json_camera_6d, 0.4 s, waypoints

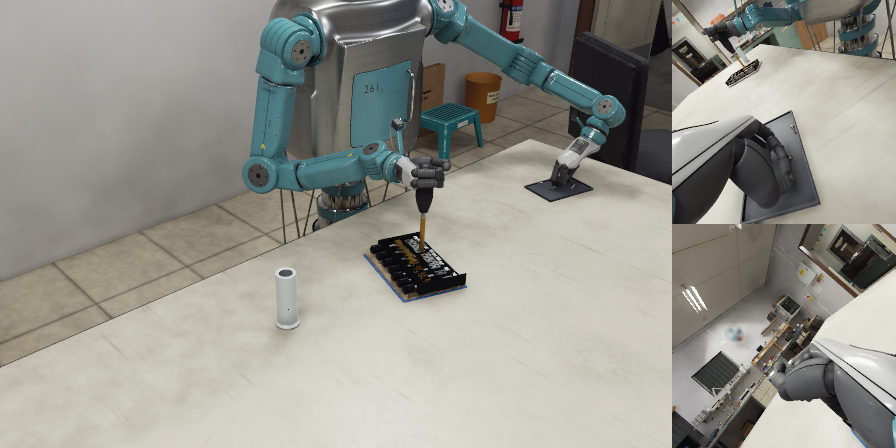R 241 -98 1457, 95 7 -32, -32 41 -85, 0, tips 36 63 103, 19 34 72, 5 33 71. L 589 -100 1906, -9 79 61, 72 -37 58, 0, tips 18 -41 104, 20 -54 106, 7 -45 63. Base. Camera 823, 0 -88 -48
{"right": {"position": [0.241, -0.098, 1.457], "rotation": [-0.071, -0.908, -0.413, -0.317, 0.413, -0.854], "gripper": 0.000, "thumb": [0.036, 0.063, 0.103], "index": [0.019, 0.034, 0.072], "middle": [0.005, 0.033, 0.071]}, "left": {"position": [0.589, -0.100, 1.906], "rotation": [-0.684, -0.491, 0.539, 0.724, -0.367, 0.584], "gripper": 0.000, "thumb": [0.018, -0.041, 0.104], "index": [0.020, -0.054, 0.106], "middle": [0.007, -0.045, 0.063]}, "base": [0.000, 0.000, 0.000]}

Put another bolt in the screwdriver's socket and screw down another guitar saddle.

{"right": {"position": [0.241, -0.098, 1.457], "rotation": [-0.066, -0.909, -0.412, -0.316, 0.411, -0.855], "gripper": 0.000, "thumb": [0.034, 0.065, 0.101], "index": [0.022, 0.044, 0.056], "middle": [0.005, 0.044, 0.056]}, "left": {"position": [0.588, -0.113, 1.901], "rotation": [-0.683, -0.495, 0.537, 0.725, -0.371, 0.581], "gripper": 0.000, "thumb": [0.019, -0.045, 0.103], "index": [0.020, -0.048, 0.104], "middle": [0.007, -0.045, 0.063]}, "base": [0.000, 0.000, 0.000]}
